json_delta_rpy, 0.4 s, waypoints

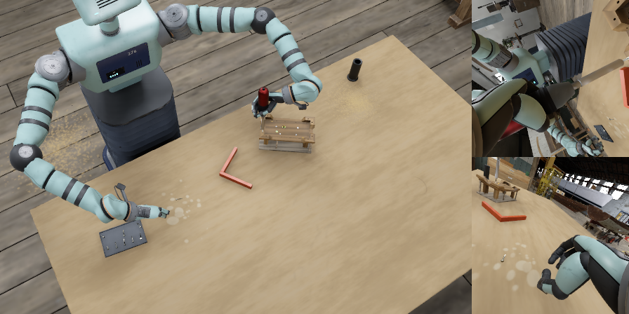R 585 -125 78, -15 37 -92, 67 72 18, 5, tips 15 27 90, 15 52 92, 5 37 62. L 494 310 231, 23 -86 -46, 96 26 -1, 0, tips 12 -34 102, 17 -40 102, 3 -36 101. Base. Camera 1260 -231 1492, -44 27 -86, 51 86 0

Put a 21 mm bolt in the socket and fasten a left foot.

{"right": {"position": {"x": 0.0, "y": -0.2, "z": 0.0}, "rotation": {"roll": 0.1, "pitch": 0.0, "yaw": 0.0}, "grip": 0.07, "thumb": {"thumb_x": 0.4, "thumb_y": -0.4, "thumb_z": 0.8}, "index": {"index_x": 0.0, "index_y": 0.1, "index_z": 0.1}, "middle": {"middle_x": 0.0, "middle_y": 0.5, "middle_z": -0.6}}, "left": {"position": {"x": 0.9, "y": -0.3, "z": -2.6}, "rotation": {"roll": 0.2, "pitch": 0.0, "yaw": 0.0}, "thumb": {"thumb_x": 4.7, "thumb_y": -23.0, "thumb_z": -11.0}, "index": {"index_x": -1.0, "index_y": 16.1, "index_z": -9.1}, "middle": {"middle_x": 0.6, "middle_y": 2.3, "middle_z": -1.6}}, "base": {"forward": 0.0, "left": -0.1, "turn_left": 0.0}}
